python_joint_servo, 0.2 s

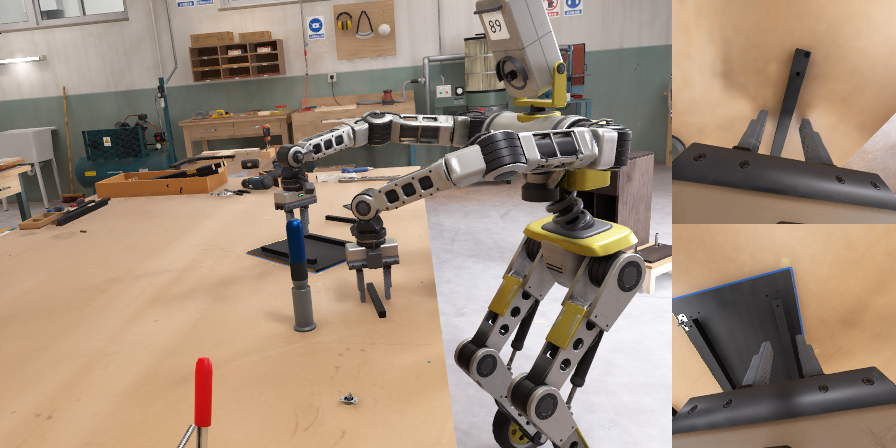R joints 99 30 -114 48 -70 81 -96, 596 -299 89, 0 1 -100, 93 36 1, 34. L joints 96 7 -120 58 -67 69 -62, 550 60 18, -1 0 -100, -96 29 1, 45. Torso joints 306. Base. Camera 1077 1181 521, -36 -90 -26, -92 39 -8
right.servo_j([1.737, 0.528, -1.995, 0.844, -1.226, 1.410, -1.680])
right.gripper.move(0.034)
left.servo_j([1.682, 0.115, -2.103, 1.005, -1.175, 1.206, -1.084])
left.gripper.move(0.045)
torso.move(0.306)
base.move(0.000, 0.000, 0.000)

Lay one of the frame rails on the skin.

left.servo_j([1.681, 0.114, -2.103, 1.003, -1.176, 1.206, -1.085])
left.gripper.move(0.008)
